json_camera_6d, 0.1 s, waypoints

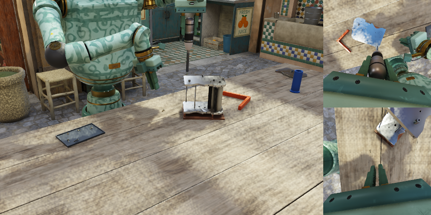R -28 -85 1193, 27 86 43, 75 9 -66, 9. L 107 -295 1173, -1 91 41, -100 3 -9, 35. Base. Camera 553, 0 -91 -42
{"right": {"position": [-0.028, -0.085, 1.193], "rotation": [0.606, -0.499, 0.620, 0.747, 0.089, -0.659], "gripper": 0.009}, "left": {"position": [0.107, -0.295, 1.173], "rotation": [0.093, 0.412, -0.907, -0.996, 0.031, -0.088], "gripper": 0.035}, "base": [0.000, 0.000, 0.000]}

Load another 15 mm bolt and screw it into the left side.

{"right": {"position": [-0.023, -0.077, 1.202], "rotation": [0.875, -0.375, 0.305, 0.425, 0.299, -0.854], "gripper": 0.010}, "left": {"position": [0.107, -0.296, 1.172], "rotation": [0.082, 0.414, -0.906, -0.997, 0.022, -0.081], "gripper": 0.000}, "base": [0.000, -0.001, 0.000]}
